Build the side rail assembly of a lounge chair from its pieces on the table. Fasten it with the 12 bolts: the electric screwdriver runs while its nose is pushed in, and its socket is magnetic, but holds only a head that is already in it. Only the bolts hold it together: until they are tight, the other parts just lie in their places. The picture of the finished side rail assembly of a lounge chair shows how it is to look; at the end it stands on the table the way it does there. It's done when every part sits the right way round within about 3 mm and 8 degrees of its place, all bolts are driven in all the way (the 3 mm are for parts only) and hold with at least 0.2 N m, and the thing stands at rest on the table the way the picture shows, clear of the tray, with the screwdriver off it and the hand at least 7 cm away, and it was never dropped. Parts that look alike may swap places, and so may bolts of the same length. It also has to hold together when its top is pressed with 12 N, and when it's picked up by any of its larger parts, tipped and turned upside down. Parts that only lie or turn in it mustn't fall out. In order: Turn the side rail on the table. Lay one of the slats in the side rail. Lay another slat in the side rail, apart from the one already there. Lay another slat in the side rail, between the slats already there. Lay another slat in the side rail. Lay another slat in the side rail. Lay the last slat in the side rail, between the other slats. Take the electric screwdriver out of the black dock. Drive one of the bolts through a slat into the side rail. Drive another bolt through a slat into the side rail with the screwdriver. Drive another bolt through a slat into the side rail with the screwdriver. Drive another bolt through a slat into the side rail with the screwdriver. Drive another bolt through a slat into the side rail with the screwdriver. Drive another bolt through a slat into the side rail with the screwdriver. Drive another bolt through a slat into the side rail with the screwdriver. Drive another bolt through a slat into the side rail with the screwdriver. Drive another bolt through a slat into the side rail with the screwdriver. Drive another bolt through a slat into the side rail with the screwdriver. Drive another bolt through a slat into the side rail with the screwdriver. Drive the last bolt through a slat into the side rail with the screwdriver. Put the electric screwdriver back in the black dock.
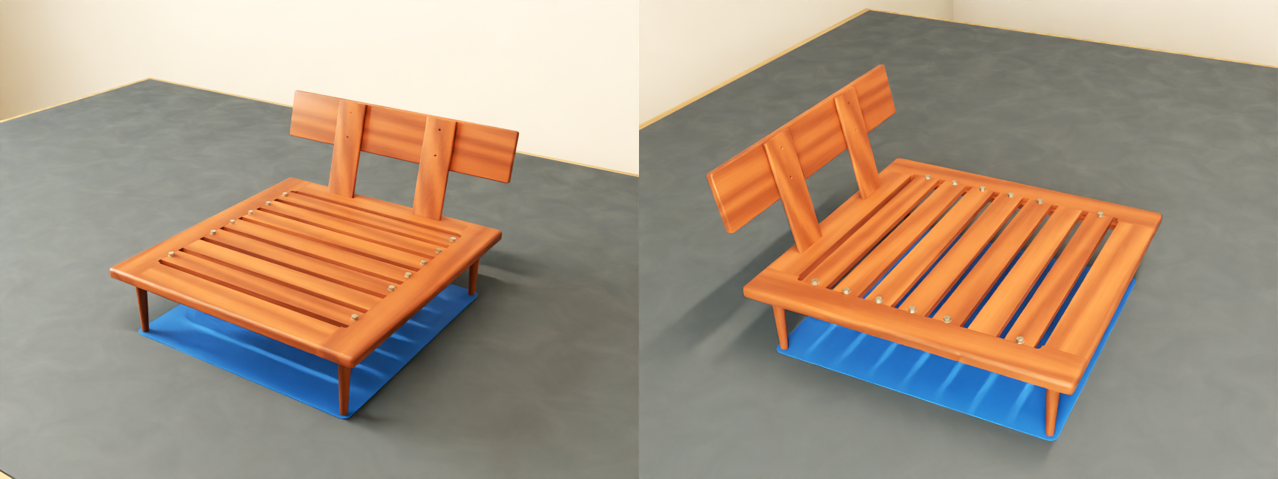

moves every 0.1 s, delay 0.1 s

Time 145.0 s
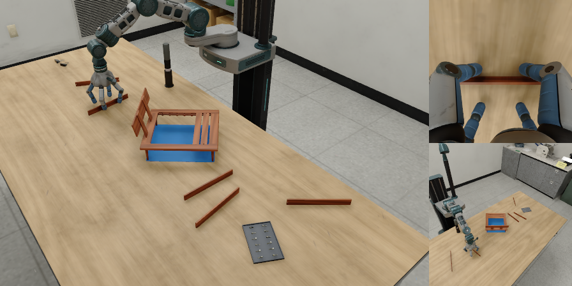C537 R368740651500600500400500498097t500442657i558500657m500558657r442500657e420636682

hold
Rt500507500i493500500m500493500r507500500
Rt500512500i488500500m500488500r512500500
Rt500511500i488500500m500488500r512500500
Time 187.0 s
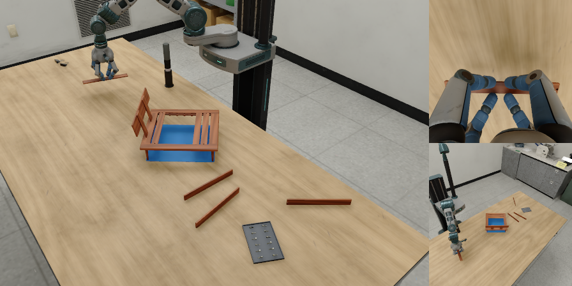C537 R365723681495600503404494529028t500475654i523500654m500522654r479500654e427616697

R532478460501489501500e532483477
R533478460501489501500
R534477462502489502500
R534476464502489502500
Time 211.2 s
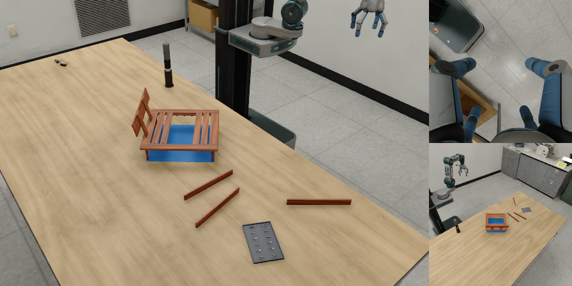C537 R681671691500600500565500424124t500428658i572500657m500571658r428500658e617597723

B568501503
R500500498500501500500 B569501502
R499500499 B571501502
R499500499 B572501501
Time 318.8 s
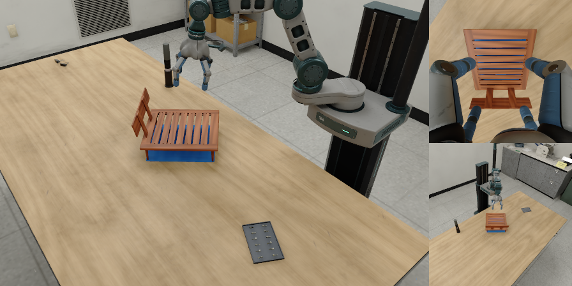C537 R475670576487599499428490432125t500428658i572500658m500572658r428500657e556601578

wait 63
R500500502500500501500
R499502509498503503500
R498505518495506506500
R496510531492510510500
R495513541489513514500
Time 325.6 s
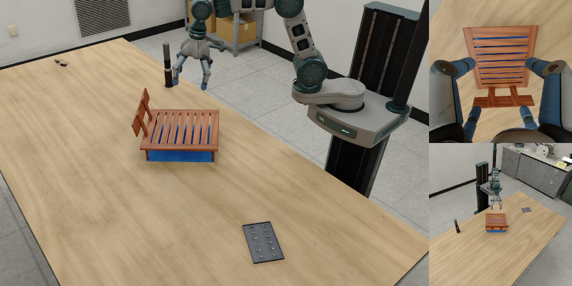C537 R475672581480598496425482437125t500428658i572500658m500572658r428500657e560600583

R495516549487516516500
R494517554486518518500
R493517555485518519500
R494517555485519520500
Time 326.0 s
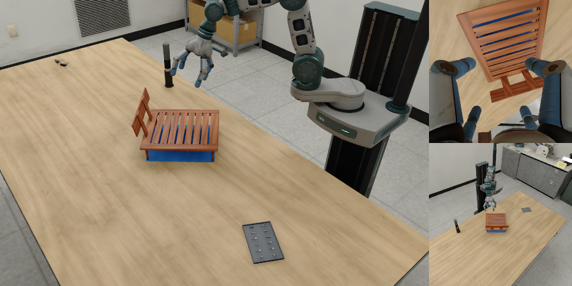C537 R472678598460591488420459457125t500428658i572500658m500572658r428500657e565598592

R495518556485519520500
R496519556485519519500
R496518557485518519500
R496517557485519520500
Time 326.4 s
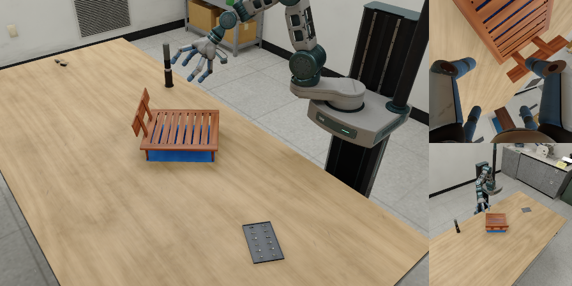C537 R468686624430570485430429494125t500428658i572500658m500572658r428500657e564601610

R495517556485519520500
R495519555485519520500
R494520554485519520500
R494521554486519520500
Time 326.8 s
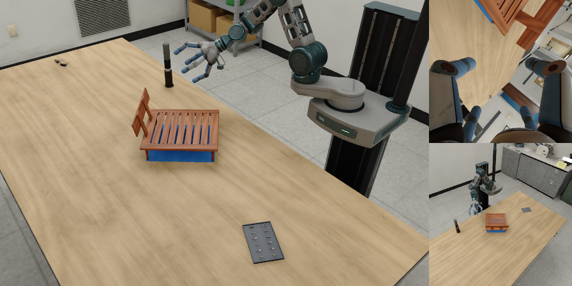C537 R466692647411546494455415527125t500428658i572500658m500572658r428500657e559612632

R494521554486519519500
R493521553486519519500
R492520551486519519500
R492520548486519519500
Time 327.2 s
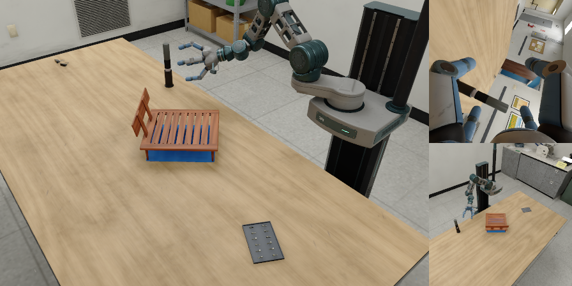C537 R462700670403521513489416553125t500428658i572500658m500572658r428500657e554633650

R492518543487517518500
R492515537489515515500
R489509528493511510500
R486505518496506506500
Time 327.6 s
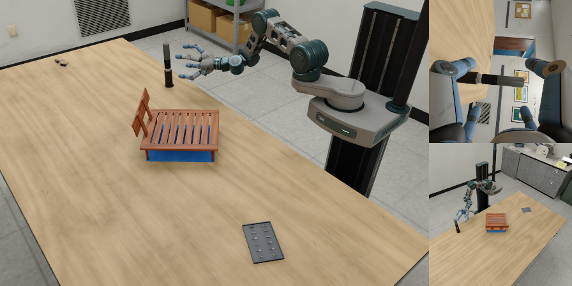C537 R460706686405504531518426565125t500428658i572500658m500572658r428500657e551648654

R485501511
R488500507
R492499503500501500500
hold
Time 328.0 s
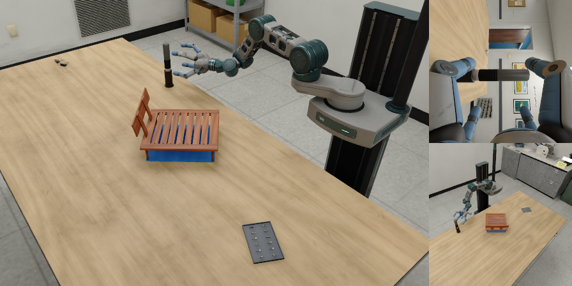C537 R454707693407500536525429566125t500428658i572500658m500572658r428500657e548652652

hold
hold
hold
hold
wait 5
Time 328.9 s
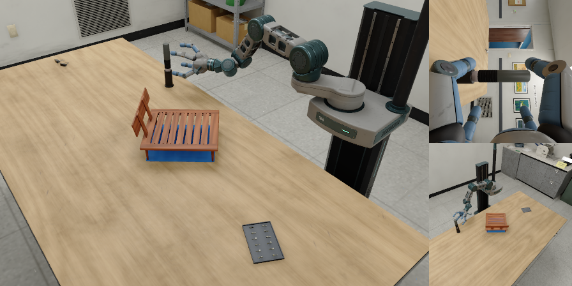C537 R453706693407500536526430566125t500428658i572500658m500572658r428500657e547652652

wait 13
Rt500502500i498500500m500498500r502500500
R496500501t500505500i496500500m500495500r505500500
R490501503t500507500i493500500m500493500r507500500
R483502504t500512500i489500500m500488500r512500500
R478501506t500512500i489500500m500488500r512500500
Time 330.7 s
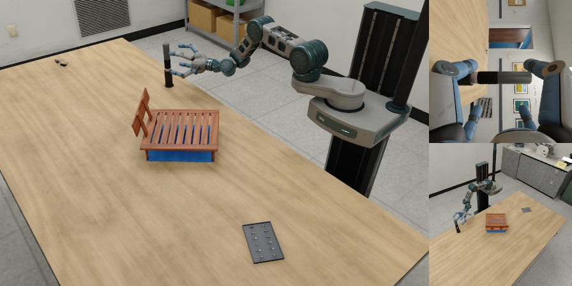C537 R450707694407500536526430566110t500436658i566500658m500565658r435500657e546654651

R478500506t500512500i489500500m500488500r512500500
R480500506t500505500i490500500m500495500r505500500
R485499506t500505500i495500500m500495500r505500500
R489500504t500501500i499500500m500499500r501500500
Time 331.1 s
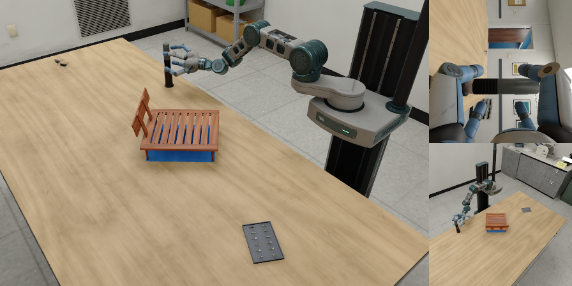C537 R441707697407500536526430566090t500446658i554500658m500555658r445500658e542657648

R494499503t500504499i496500499m500494499r506500499
R498500501t500507499i490500499m500489499r511500499
Rt500507499r511500499
Rt500501500i498500500m500498500r501500500
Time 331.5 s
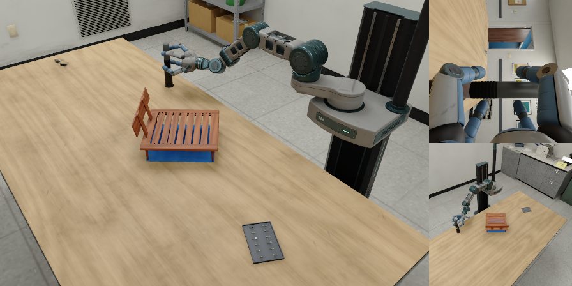C537 R440707697407500536526430566077t500452657i549500657m500548657r452500657e542658647

Rt500504501i496500501m500496501r504500501
Ri496500501m500496501
hold
Rt500505500i495500500m500495500r505500500
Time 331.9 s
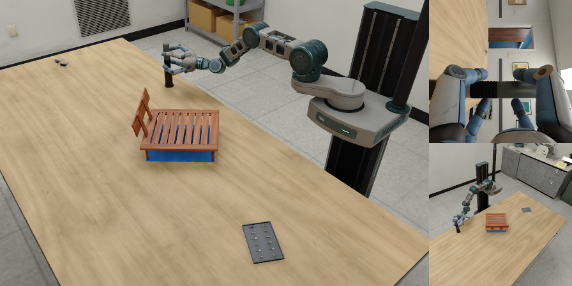C537 R440707697407500536526430566067t500457658i543500658m500542658r457500658e542658647

Rt500505500i494500500m500494500r505500500
Rt500505500i494500500m500494500r505500500
Rt500505500i494500500m500494500r505500500
Rt500505500i494500500m500494500r505500500
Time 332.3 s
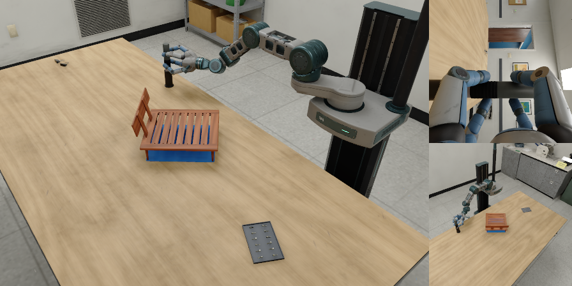C537 R440707697407500536526430566054t500463658i537500658m500536658r463500658e542658647

Rt500505500i494500500m500494500r505500500
Rt500502500i499500500m500499500r505500500
Rt500500499r505500500
Rt500503499i494500498m500494498r503500499
Rt500507498i488500496m500489496r507500497
Rt500508498i487500496m500488496r509500497
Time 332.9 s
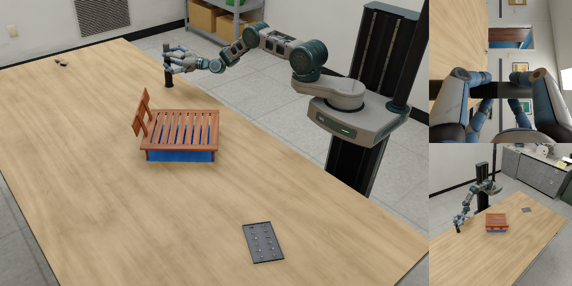C537 R440707697407500536526430566050t500465657i535500658m500534658r467500658e542658647

Rr509500497
Rt500508497i486500495m500486495r512500495
Rt500517493i473500488m500473488r524500489
Rt500527487i460500477m500460477r538500478
Rt500529486i457500474m500457474r541500476
Rt500528486r540500475
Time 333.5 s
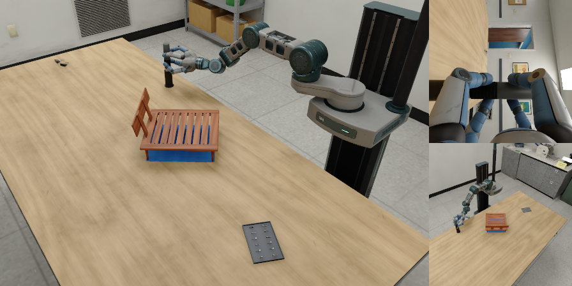C537 R440707697407500536526430566044t500468656i532500657m500531657r469500657e542658647

hold
hold
Rm500458474
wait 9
Rt500527487
hold
hold
Rm501458473
Rm501458473
Rm501458473
Rm501458474
Rm501458474
Rm501458473
Rm501458473
Rm501458473
Rm501458473
Rm501458473
Rm501458473
Rm501458473
Rm501458473
Rm501458473
Rm501458473
Rm501458473
Rm501458473
Rm501458473
Rm501458473
Rm501458473
Rm501458473
Rm501458473
Rm501458473
Rm501458473
Rm501458473
Rm501458473
Rm501458473
Rm501458473
Rm501458473
Rm501458473
Rm501458473
Rt500526487m502458473
Rm502458473
Rm502458473
Rm502458473
Rm502458474
Rm502458474
Rm502458474
Rm502458473
Rm502458473
Rm502458473
Rt500526488m502458473
Rm502458473r540501475
Rm502458473
Rm502458473
R501494500m502458473
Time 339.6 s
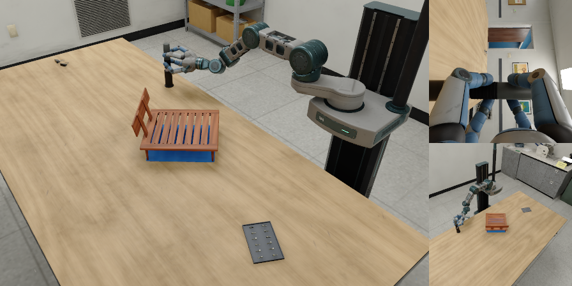C537 R440707697407500536526430566043t500468656i531500657m500531657r470500657e542658647

R501486500m502458473
R500472500m502458473
R498459501m502458473
R498452499m502458473
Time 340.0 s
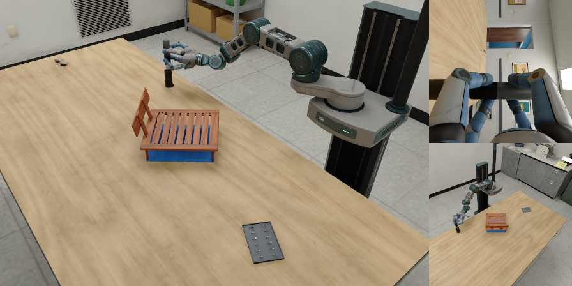C537 R440700698407500536526430566043t500468656i531500657m500530657r470500657e542653647

R498450495501499499500m502458473
R491458483503497497500m502458473
R481470470506494494500m502458473
R473483459508491492500m502458473
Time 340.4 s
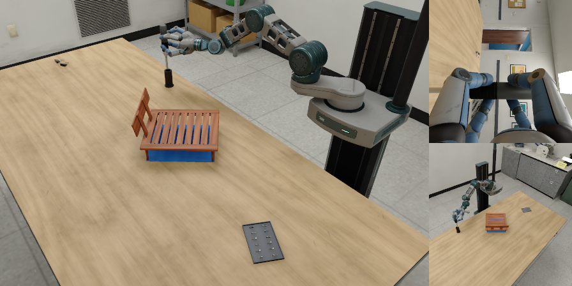C537 R436681691405503532519426564043t500468656i531500657m500530657r470500657e543636640

R471490456509490492500m502458473
R473495452509490492500m502458473
R475497449510490492500i458501474m502458473
R478496446510489492500i458501474m502458473r540501474
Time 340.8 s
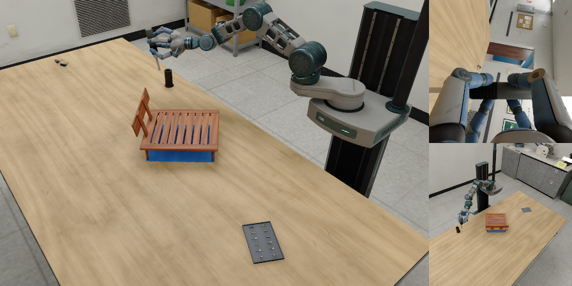C537 R424679671403512519501416555043t500468656i531500657m500530657r470500657e539632631

R480494447510489492500i458501474m502458473r540501474
R482496449510489493500i458501474m502458473
R482498449511489493500i458501474m502458473r540501475
R485501447511489493500i458501474m502458473r540501475
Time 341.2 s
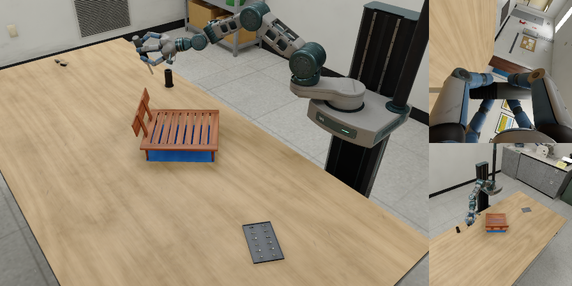C537 R416678652402520507485411543043t500468656i531500657m500530657r470500656e536630624

R488500444511488493500i458501474m502458473
R491500443511488493500i458501474m502458473
R491498445511488494500i458501474m502458473
R491497445511488494500i458501474m502458473
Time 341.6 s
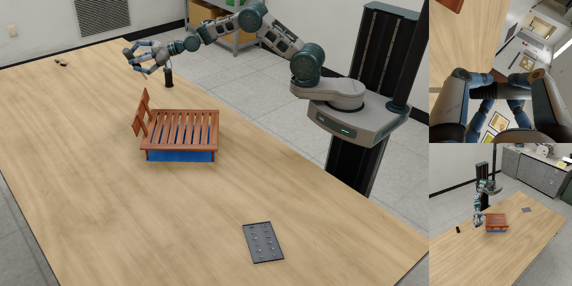C537 R411679628405529495470408524043t500468656i531500657m500530657r470500656e534627615

R493497446511488494500i458501474m502458473
R496499446511487495500i458501474m502458473
R499500448512487495500i458501474m502458473r540501474
R500501447512487495500i458501474m503458473r540501474
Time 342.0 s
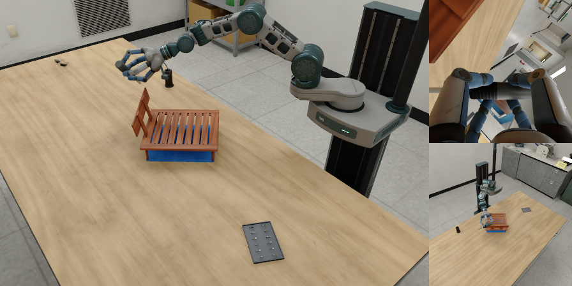C537 R409679602410540482459409499043t500468656i531500657m500530657r470500656e531625603

R500502445512487496500i458501474m503458473
R502503443512486496500i458501474m503458473
R505503443512486496500i458501474m503458473r540501475
R508502443512486496500i458501474m503458473r540501475
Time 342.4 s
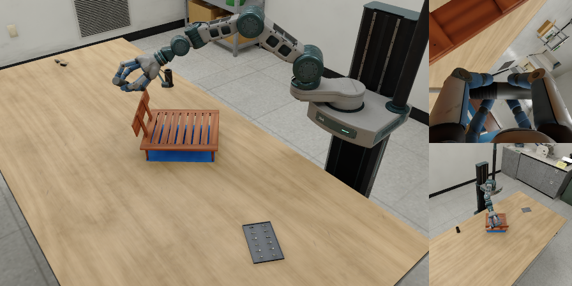C537 R409681579418550473456414475043t500468656i531500657m500530657r470500656e530624593

R510502443512486497500i458501474m503458473
R511502444512486497500i458501474m503458473
R513502445512486497500i458501474m503458473
R515502445512485497500i458501474m503458473
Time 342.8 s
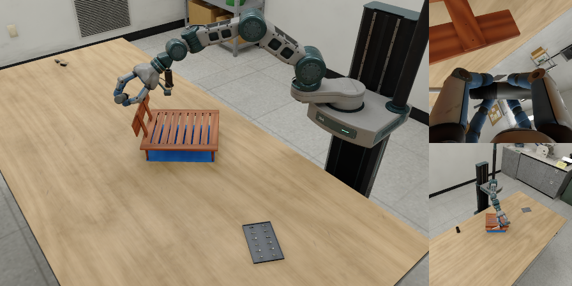C537 R413682558425558467459421455043t500468656i531500657m500530657r470500656e530624585

R517502445512485497500i458501474m503458473
R518503447512485498500i458501474m503458473
R518502448511484498500i458501474m503458473
R521503451511484498500i458501474m503458473
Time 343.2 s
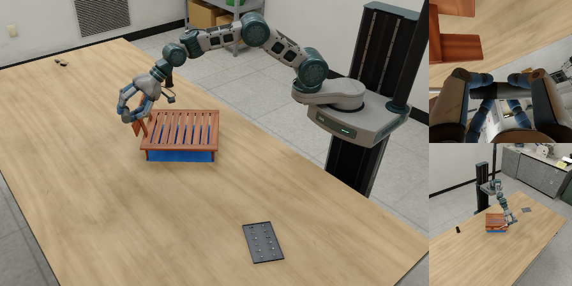C537 R420684535436566462469432434043t500468656i531500657m500530657r470500656e530624574

R525505452512484498500i458501474m503458473
R529507453512484499500i458501474m503458473
R531508454511484499500i458501474m503458473r540501475
R531508456511483499500i458501474m503458473r540501475
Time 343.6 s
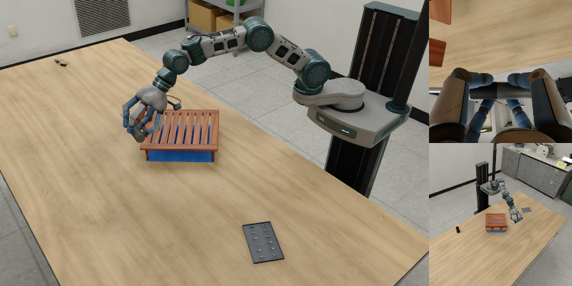C537 R431687514447575460485445418043t500469656i531500657m500530657r470500656e532624564

R532506455511483499500i458501474m503458473r540501475
R534506454511483499500i458501474m503458473r540501475
R536507455511483499500i458501474m503458473r540501475
R537507458511483499500i458501474m503458473r540501475
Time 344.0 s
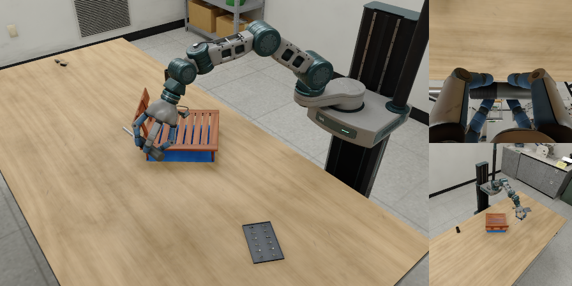C537 R447691493459583461509461408043t500469656i531500657m500530657r470500656e536623551

R540506459511482499500i458501474m503458473r540501475
R542504461511482499500i458501474m503458473r540501475
R544502464511482499500i458501474m503458473r540501475
R545502466510482499500i458501474m503458473r540501475
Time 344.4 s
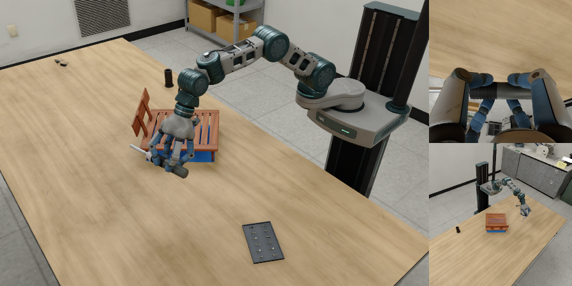C537 R465694477471589465533475409043t500469656i531500657m500530657r470500656e542622540

R546503465510481499500i458501474m503458473r540501475
R545503467510481499500i458501474m503458473r540501475
R545502470510481499500i458501474m503458473r540501475
R546499474509481499500i458501474m503458473r540501475
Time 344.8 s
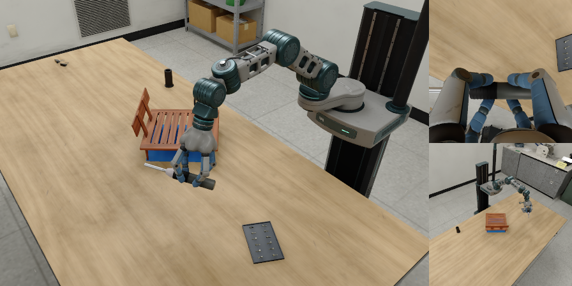C537 R481695465480593471554486417043t500469656i531500657m500530657r470500656e547622533

R548498475509481500500i458501474m503458473r540501475
R550499476509481499500t500525489i458501474m503458473r540501475
R551502476509481499500i458501474m503458473r540501475
R551502478509481499500i458501474m503458473r540501475
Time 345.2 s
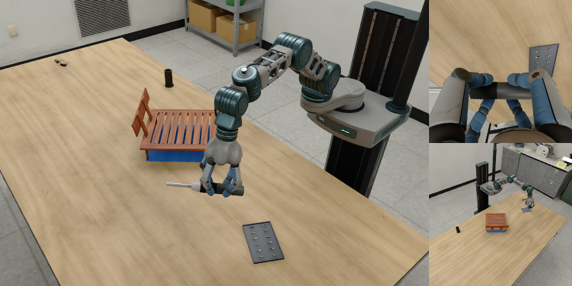C537 R502696454488597479575494434043t500469656i531500657m500530657r470500656e555621524

R553501481509481499500i458501474m503458473r540501475
R553499484509481498500i458501474m503458473r540501475
R551498486508481498500i458501474m503458473r540501475e519502485
R548497487507482498500i458501474m503458473r540501475
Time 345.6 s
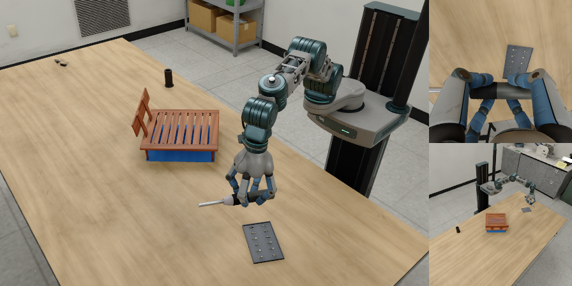C537 R527696446496599490592500460043t500469656i531500657m500530657r470500656e566621514

R545496491507484498500i458501474m503458473r540501475
R539495494506487499500i458501474m503458473r540501475
R532496497504489499500i458501474m503458473r540501475
R523497500503492499500i458501474m503458473r540501475
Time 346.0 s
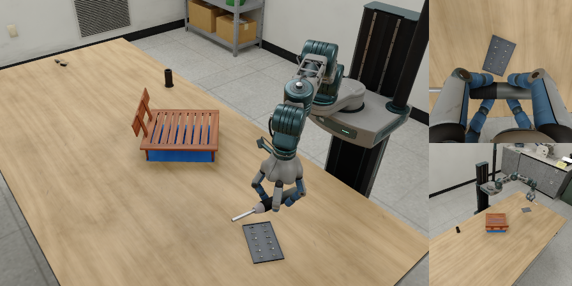C537 R543695443499600498598501479043t500469656i531500657m500530657r470500656e573620510

R516499500503494499500i458501474m503458473r540501475
R510499499i458501474m503458473r540501475
Ri458501474m503458473r540501475
Ri458501474m503458473r540501475
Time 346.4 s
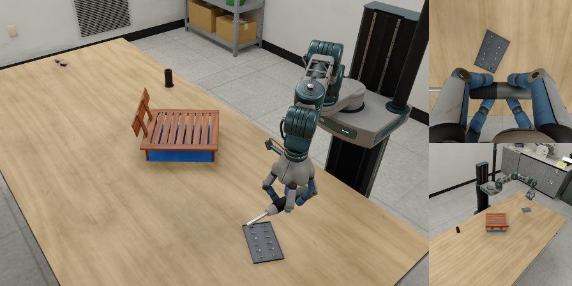C537 R548695443500600501599500485043t500469656i531500657m500530657r470500656e575620509

R499499501i458501474m503458473r540501475
Ri458501474m503458473r540501475
Ri458501474m503458473r540501475
Ri458501474m503458473r540501475 B507500500
Ri458501474m503458473r540501475 B518500500
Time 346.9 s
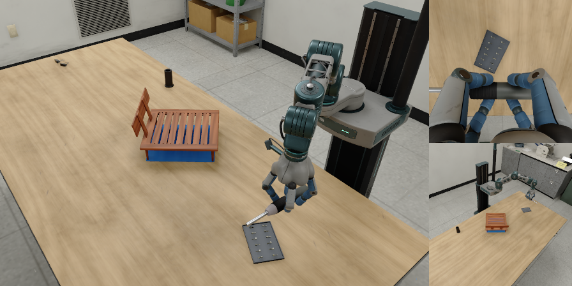C537 R548695443500600500599500485043t500469656i531500657m500530657r470500656e575620509

Ri458501474m503458473r539501475 B526500500
Ri458501474m503458473r539501475 B523500500
Ri458501474m503458473r539501475
Ri458501474m503458473r539501475
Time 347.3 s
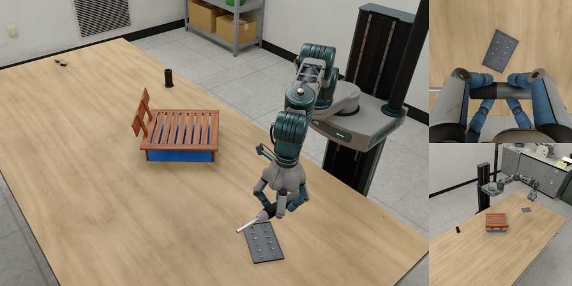C537 R540695437500600501599500484043t500469656i531500657m500530657r470500656e568620503

R503497501i458501474m503458473r539501475
Ri458501474m503458473r539501475
R499500500i458501474m503458473r539501475
Ri458501474m503458473r539501475
